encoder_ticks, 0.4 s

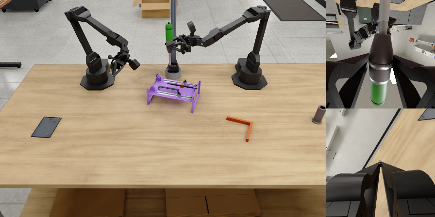R joints 68 -20 139 -76 69 -17, 330 -301 213, 92 -16 -36, -38 -59 -71, 2. L joints 77 -3 119 0 -29 -3, 181 -33 304, 23 -97 5, 97 24 4, 36. Camera 1519 -42 956, -78 -1 -63, -1 100 -1
2818,1820,3624,1179,2838,1858,2,2919,2019,3406,2050,1714,2019,36

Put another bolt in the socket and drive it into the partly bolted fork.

2963,1872,3642,1034,2819,1752,0,2919,2019,3406,2050,1714,2019,26
